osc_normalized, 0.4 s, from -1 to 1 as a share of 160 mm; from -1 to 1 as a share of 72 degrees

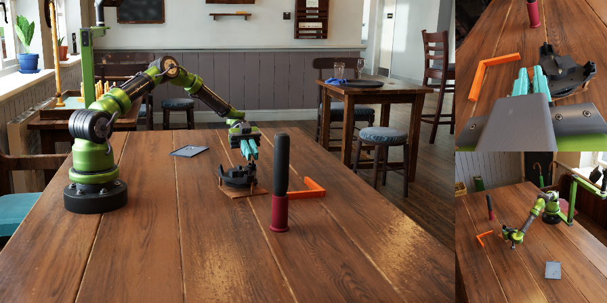R 451 109 94, 10 -94 -33, -100 -10 -3, 11. Camera 201 -1313 489, 12 96 -26, 99 -12 0

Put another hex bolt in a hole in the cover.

[-0.004, 0.022, 0.041, 0.008, 0.000, 0.000, 0.76]
